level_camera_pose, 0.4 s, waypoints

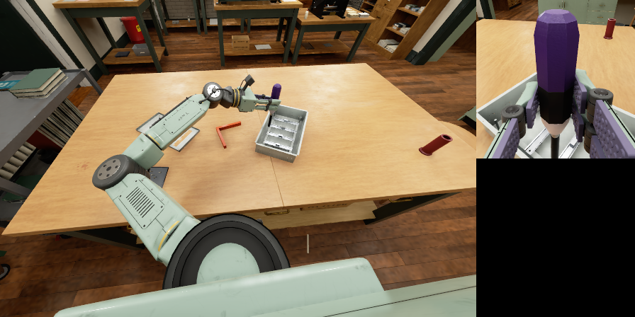R 138 380 556, 93 26 25, 26 0 -97, 30. Base. Head -8 54. Camera 1328, 0 81 59, 100 0 0
R535595389593526525526500403030 B500500500 E500500

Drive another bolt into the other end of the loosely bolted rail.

R524587385588537530532500405000
